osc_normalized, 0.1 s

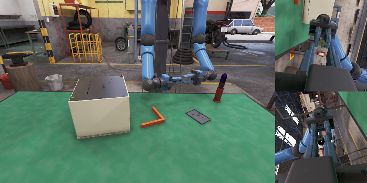R 392 -117 139, -1 100 -2, -1 -2 -100, 16. L 388 -68 137, 0 -100 -1, -1 -1 100, 28. Base. Camera 1082 -667 492, -83 32 -46, 35 94 1

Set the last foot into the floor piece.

[0.038, -0.098, 0.022, -0.092, 0.015, 0.027, 0.74, 0.000, 0.000, 0.000, 0.000, 0.000, 0.000, 0.41, 0.000, 0.000, 0.000]
